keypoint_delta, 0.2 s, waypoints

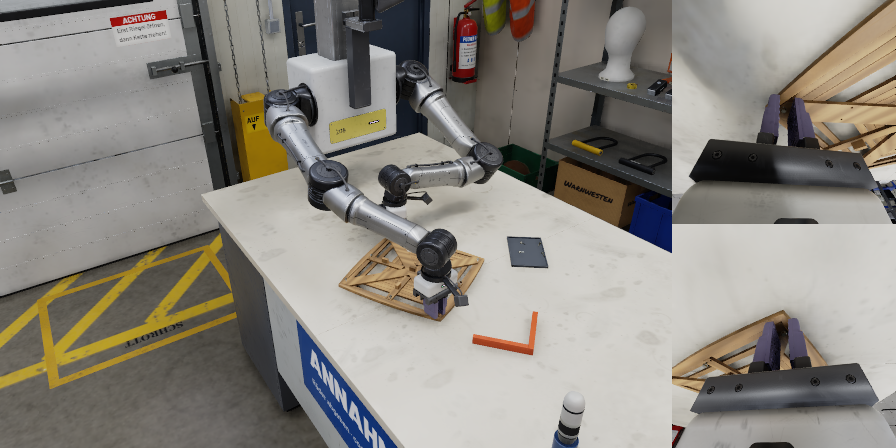R 185 869 1050, 0 100 0, -81 0 -58, 14. L 122 870 1413, 0 100 0, 8 0 -100, 14. Base. Camera 896, -3 51 86, 100 6 0

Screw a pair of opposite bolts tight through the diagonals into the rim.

R500500500494500495506500505 L500499500499500508500501492 B500500500
